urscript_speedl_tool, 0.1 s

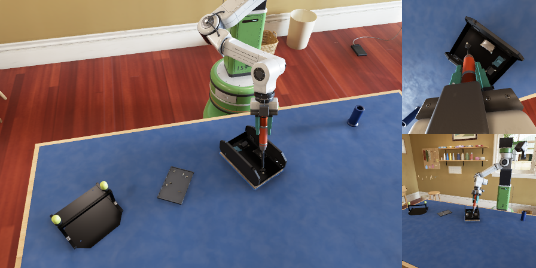R 230 893 796, 6 92 -38, -98 12 14, 30. Base. Camera 1819, 0 75 66, 100 0 0

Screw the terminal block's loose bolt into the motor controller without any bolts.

speedl(in_tool([-0.058, 0.018, 0.007, 0.10, 0.38, -0.01]), a=5)
rq_move(255)
set_base([0.000, 0.000, 0.00])
